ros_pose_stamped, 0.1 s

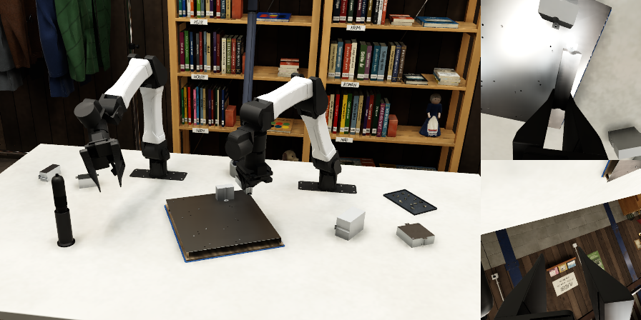R 491 -304 166, 79 41 -45, -38 91 17, 52. L 332 52 118, -7 -3 -100, -52 85 1, 19. Camera 1689 208 791, -91 -12 -40, -14 99 2
right_pose: {position: {x: 0.4915, y: -0.3042, z: 0.1665}, orientation: {x: -0.125, y: 0.841, z: 0.173, w: 0.497}}
right_gripper: {position: 0.0524}
left_pose: {position: {x: 0.3316, y: 0.0516, z: 0.1181}, orientation: {x: 0.271, y: -0.962, z: 0.004, w: 0.039}}
left_gripper: {position: 0.0194}

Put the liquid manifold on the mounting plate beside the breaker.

right_pose: {position: {x: 0.4838, y: -0.3342, z: 0.1565}, orientation: {x: -0.072, y: 0.868, z: 0.155, w: 0.467}}
left_pose: {position: {x: 0.3506, y: 0.0318, z: 0.0995}, orientation: {x: 0.232, y: -0.973, z: 0.001, w: 0.006}}
left_gripper: {position: 0.0094}
